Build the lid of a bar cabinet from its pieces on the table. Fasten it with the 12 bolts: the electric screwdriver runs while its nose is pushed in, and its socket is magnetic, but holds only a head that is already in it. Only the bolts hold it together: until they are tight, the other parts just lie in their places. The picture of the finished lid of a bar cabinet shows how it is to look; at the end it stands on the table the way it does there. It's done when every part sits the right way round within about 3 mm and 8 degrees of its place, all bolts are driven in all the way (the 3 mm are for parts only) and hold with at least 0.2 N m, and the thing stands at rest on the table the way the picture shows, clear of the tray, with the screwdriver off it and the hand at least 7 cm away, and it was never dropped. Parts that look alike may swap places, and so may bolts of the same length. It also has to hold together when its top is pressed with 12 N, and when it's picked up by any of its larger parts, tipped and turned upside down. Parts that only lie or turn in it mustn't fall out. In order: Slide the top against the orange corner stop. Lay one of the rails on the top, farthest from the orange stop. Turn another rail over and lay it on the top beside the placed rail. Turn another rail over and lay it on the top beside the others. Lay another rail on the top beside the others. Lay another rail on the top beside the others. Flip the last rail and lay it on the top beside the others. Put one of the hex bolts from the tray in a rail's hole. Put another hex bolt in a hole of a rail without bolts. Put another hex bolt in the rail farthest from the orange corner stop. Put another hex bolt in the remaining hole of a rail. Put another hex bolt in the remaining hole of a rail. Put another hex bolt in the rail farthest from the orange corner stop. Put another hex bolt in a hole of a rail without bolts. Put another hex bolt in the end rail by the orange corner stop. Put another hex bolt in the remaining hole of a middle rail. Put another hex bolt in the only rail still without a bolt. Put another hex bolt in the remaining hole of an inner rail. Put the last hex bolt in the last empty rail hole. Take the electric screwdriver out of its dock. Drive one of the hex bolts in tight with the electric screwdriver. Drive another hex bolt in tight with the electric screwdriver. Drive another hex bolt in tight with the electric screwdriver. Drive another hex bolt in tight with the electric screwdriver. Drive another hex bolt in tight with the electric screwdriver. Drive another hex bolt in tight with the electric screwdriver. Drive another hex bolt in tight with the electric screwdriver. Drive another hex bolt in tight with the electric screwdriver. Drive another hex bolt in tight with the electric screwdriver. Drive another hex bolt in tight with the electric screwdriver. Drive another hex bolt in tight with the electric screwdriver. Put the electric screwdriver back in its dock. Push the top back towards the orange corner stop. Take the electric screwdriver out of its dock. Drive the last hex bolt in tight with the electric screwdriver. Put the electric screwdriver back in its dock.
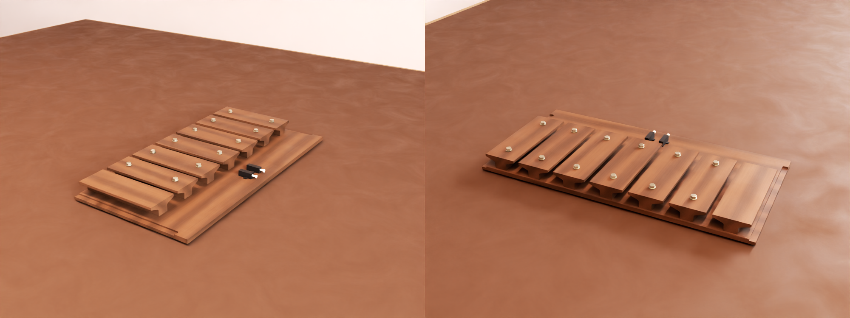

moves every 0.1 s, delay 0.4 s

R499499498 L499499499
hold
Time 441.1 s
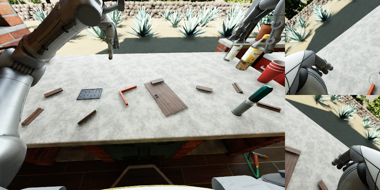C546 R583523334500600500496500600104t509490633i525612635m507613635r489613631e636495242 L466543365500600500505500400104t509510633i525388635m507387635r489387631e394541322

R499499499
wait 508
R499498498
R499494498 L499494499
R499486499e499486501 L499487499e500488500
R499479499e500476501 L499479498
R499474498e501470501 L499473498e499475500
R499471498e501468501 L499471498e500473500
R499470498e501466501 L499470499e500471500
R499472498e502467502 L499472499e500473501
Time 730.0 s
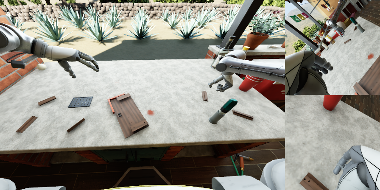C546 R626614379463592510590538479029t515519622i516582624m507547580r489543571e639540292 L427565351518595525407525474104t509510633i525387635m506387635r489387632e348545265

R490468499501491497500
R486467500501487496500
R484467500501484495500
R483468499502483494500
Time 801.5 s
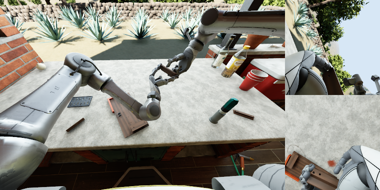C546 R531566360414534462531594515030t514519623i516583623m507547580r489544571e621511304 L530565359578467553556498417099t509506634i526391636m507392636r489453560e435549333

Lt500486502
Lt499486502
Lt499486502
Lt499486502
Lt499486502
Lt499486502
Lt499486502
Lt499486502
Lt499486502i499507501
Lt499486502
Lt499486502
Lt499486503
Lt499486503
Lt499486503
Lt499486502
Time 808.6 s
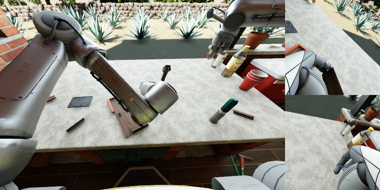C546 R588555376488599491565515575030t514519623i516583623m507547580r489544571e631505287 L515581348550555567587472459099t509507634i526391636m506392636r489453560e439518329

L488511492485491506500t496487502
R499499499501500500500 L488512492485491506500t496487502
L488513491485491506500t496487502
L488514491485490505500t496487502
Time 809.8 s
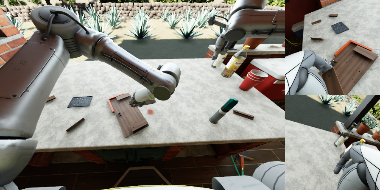C546 R594555377500600500562500579030t514519623i516583623m507547580r489544571e633507284 L499601335509596525598486517099t509507634i526391636m506392636r489453560e441518329

L487525491493489502500t496487502
L491527494495492501500t496487502
L495523496t496487501i500506501m501506500
L497516498499499500500t496487501
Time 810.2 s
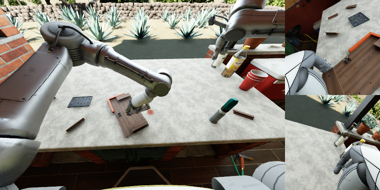C546 R594555377500600500562500579030t514519623i516583623m507547580r489544571e633507284 L492611330501600508593496537099t509507634i526391636m506392636r489453560e438526331

L499508499t496487502
Lt496487502
Lt496487502
L499499499t496487502
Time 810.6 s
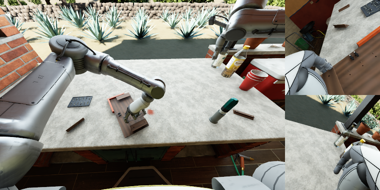C546 R594555377500600500562500579030t514519623i516583623m507547580r489544571e633507284 L488623327498600499587502549099t509507634i526391636m507392636r489453560e436535332

Lt496487502
Lt496487502
Lt496487502
Lt496487502
Lt496487502
Lt496487502
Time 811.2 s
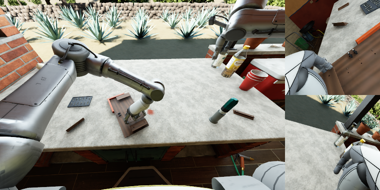C546 R594555377500600500562500579030t514519623i516583623m507547580r489544571e633507284 L488625327499600499587502549099t509507634i526392635m507392636r489453560e436537333

Lt496487502
Lt496487502i499506502
Lt496487502
Lt497487502
Lt497487502
Lt497487502
Lt497487502
Lt497487502
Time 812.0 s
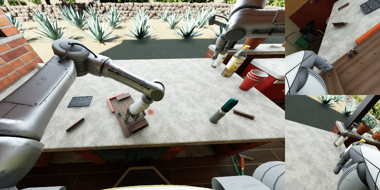C546 R594555377500600500562500579030t514519623i516583623m507547580r489544571e633507284 L488625327499600499587502549099t509507634i526391636m507392636r489453560e436537333

Lt497487502
Lt497487502
Lt497487502
Lt497487502
Lt497487502
Lt497487502
Lt497487502i498506501
Lt497487502
Lt498487502
Lt498487502
Lt498487502
Lt498487502m500506501
Lt498487502
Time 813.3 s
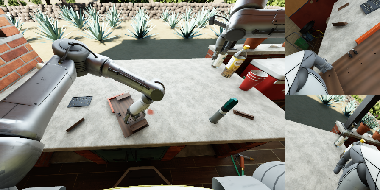C546 R594555377500600500562500579030t514519623i516583623m507547580r489544571e633507284 L488625327499600499587502549099t509507634i526391636m507392636r489453560e436537333

Lt497488502
Lt497488502
Lt497488502
Lt497487502
Lt497487502
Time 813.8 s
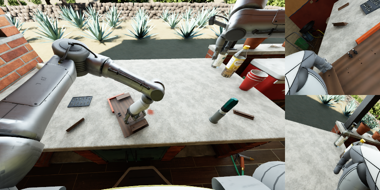C546 R594555377500600500562500579030t514519623i516583623m507547580r489544571e633507284 L488625327499600499587502549099t509506634i526391635m507392636r489453560e436537333

Lt497487502
Lt497488502
Lt497488502i500506502
Lt497487502
Lt497487502
Lt497487502i499507501
Lt497488502
Lt497487502
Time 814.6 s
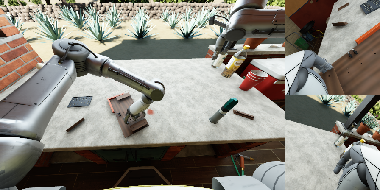C546 R594555377500600500562500579030t514519623i516583623m507547580r489544571e633507284 L488625327499600499587502549099t509507634i526391636m507392637r489453560e436537333

Lt497487502
Lt497487502
Lt497487502
Lt498487502
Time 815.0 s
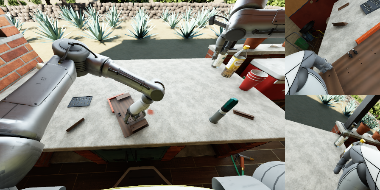C546 R594555377500600500562500579030t514519623i516583623m507547580r489544571e633507284 L488625327499600499587502549099t509507634i526392636m507392637r489453560e436537333

Lt498488502
Lt498488502
Lt498488502
Lt498488502
Lt498488502
Lt498488502
Lt498488502
Lt498488502
Lt498488502
Lt498488502
Lt498488502
Lt498488502
Lt498488502
Lt498488502
Lt498488502
Lt498488502
L499500499t498488502
L499502498501499499500t498488502
L499505498502498498500t498488502e498501500
L499506498502498498500t498488502
L499505498502499498500t498488502
L499503499t498488502
L499501499t498488502
L499501499t498488502
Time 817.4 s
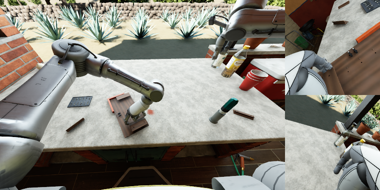C546 R594555377500600500562500579030t514519623i516583623m507547580r489544571e633507284 L488626327500600501587500550099t509506634i526392635m507392637r489453560e435537333

Lt498488502
L500500499t498488502i498506502
L500501499t498488502
Lt498488502
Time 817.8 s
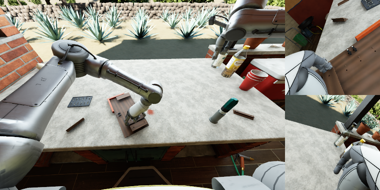C546 R594555377500600500562500579030t514519623i516583623m507547580r489544571e633507284 L488628327501600502586498551099t509506634i526392635m507392637r489453560e435538333

L499501499t498488502
Lt498488502
L499502499t498488502
Lt498488502
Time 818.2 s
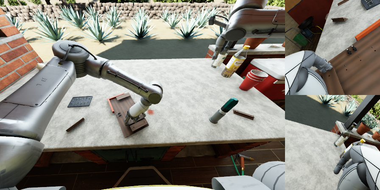C546 R595555377500600500562500579030t514519623i516583623m507547580r489544571e633507284 L488628327501600502586498551099t509506634i526391636m507392636r489453560e435539333

L499503499t498488502i499507501
Lt498488502
Lt498488502
Lt498488502
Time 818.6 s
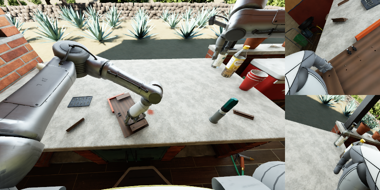C546 R594555377500600500562500579030t514519623i516583623m507547580r489544571e633507284 L488629327501600502586498551099t509506634i526391636m507392636r489453560e435539333

Lt498488502
Lt498488502
Lt498488502
Lt498488502
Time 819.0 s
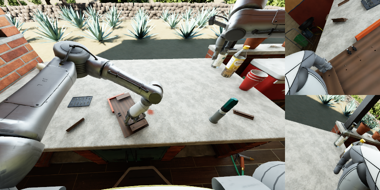C546 R594555377500600500562500579030t514519623i516583623m507547580r489544571e633507284 L487629327501600501586499551099t509506634i526392635m507392636r489453560e435539333

Lt498488502
Lt498488502
Lt498488502
Lt498488502
Lt498488502
Lt498488502
Lt498488502m500506501
Lt498488502
Lt498488502
Lt498488502
L499501499t498488502
L499499499t498488502
L499498499t498488502
L499498499503500499500t498488502i500506502
L499499499504500499500t498488502
L499501499t498488502
L499503499t498488502
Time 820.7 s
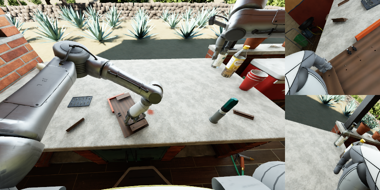C546 R594555377500600500562500579030t514519623i516583623m507547580r489544571e633507284 L488629327501600501586499551099t509506634i526392635m507392636r489453560e435539333

R499499499 Lt498488502i499507501
Lt498488502
Lt498488502
Lt498488502
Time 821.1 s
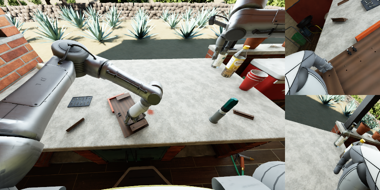C546 R594555377500600500562500579030t514519623i516583623m507547580r489544571e633507284 L487628327501600505586496551099t509506634i526391636m506392636r489453560e435538333

Lt498488502
R499499499 Lt498488502
Lt498488502
Lt498488502
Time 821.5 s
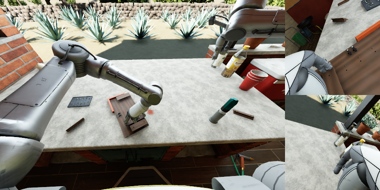C546 R595555377500600500562500579030t514519623i516583623m507547580r489544571e633507284 L487628327501600504586497551098t509506634i526392635m507392636r489453560e435538333

Lt498488502
Lt498488502
Lt498488502
Lt498488502
Lt498488502
Lt498488502
Lt498488502
Lt498488502i498506502
Lt498488502
Lt498488502
Lt498488502
L500501499t498488502
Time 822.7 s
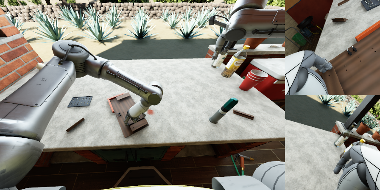C546 R595555377500600500562500579030t514519623i516583623m507547580r489544571e633507284 L487628327501600504586497551098t509506634i526392636m507392636r489453560e435538333

L500499499t498488502
L500498499502500499500t498488502
L500498499503500500500t498488502i499507501
L500500499503500501500t498488502
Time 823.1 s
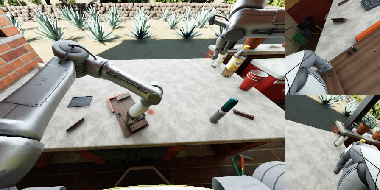C546 R595555377500600500562500579030t514519623i516583623m507547580r489544571e633507284 L487628327501600504586497551099t509506634i526391636m506392636r489453560e435538333

L500502499t498488502
L499503499t498488502
Lt498488502
Lt498488502
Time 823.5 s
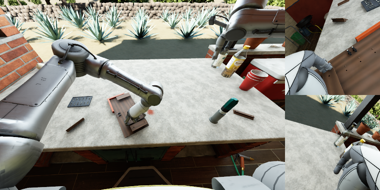C546 R595555377500600500562500579030t514519623i516583623m507547580r489544571e633507284 L488628327501600507586496551099t509506634i526391636m506392637r489453560e435538333

Lt498488502
Lt498488502
Lt497488502
Lt497488502
Lt497488502
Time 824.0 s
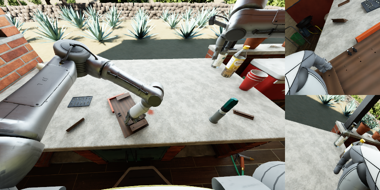C546 R595555377500600500562500579030t514519623i516583623m507547580r489544571e633507284 L488628327500600507586497551098t509506634i526392635m507392636r489453560e436538333

Lt497488502
Lt497488502
Lt497488502
Lt497488502
Lt497488502
Lt497488502
Lt497488502
Lt497487502
Lt497487502
Lt497488502
Lt497488502
Lt497488502
Lt497488502
Lt497488502
Lt497488502
L499500500t497488502
L500498500t497488502
Lt497488502
L499499499501500500500t497488501
L498501499t497488501
L499503499t497488502
Lt497488502
Lt497487502
